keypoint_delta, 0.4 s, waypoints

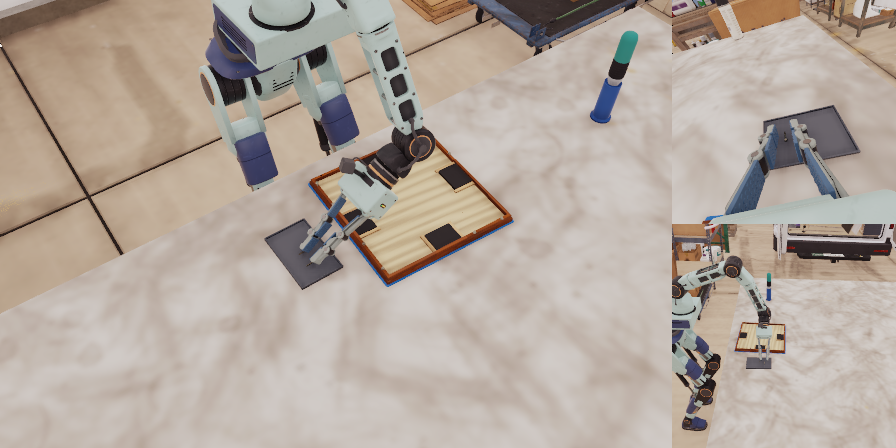R -53 1058 797, -67 58 -47, -58 -1 82, 23. Base. Camera 1099, -1 78 63, 100 1 0

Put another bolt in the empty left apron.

R499504500500499500499499500 B500500500
